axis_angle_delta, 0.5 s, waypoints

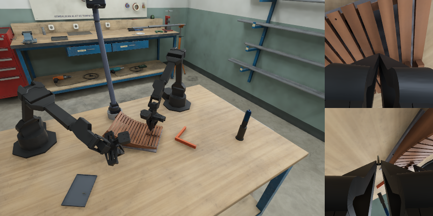R 425 -88 86, -20 60 -78, -91 18 37, 6. L 291 126 48, 14 -23 -96, 85 53 0, 0. Camera 1048 -253 751, -72 43 -54, 49 87 4

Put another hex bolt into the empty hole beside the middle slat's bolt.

right position: -3.1 10.3 0.4; rotation: 0.79 -0.49 0.36 33.8; gripper: 0.1
left position: 0.0 0.0 0.0
